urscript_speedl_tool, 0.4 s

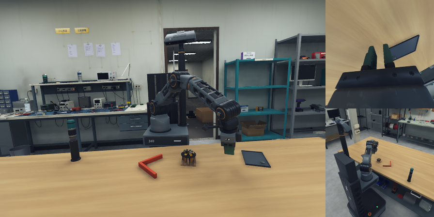R 277 292 650, 16 96 24, 43 -28 85, 20. Base. Camera 369, -1 15 99, 100 4 0

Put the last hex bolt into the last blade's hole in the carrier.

speedl(in_tool([-0.085, 0.041, 0.014, -0.02, -0.37, -0.61]), a=5)
rq_move(201)
set_base([0.000, 0.000, 0.000])
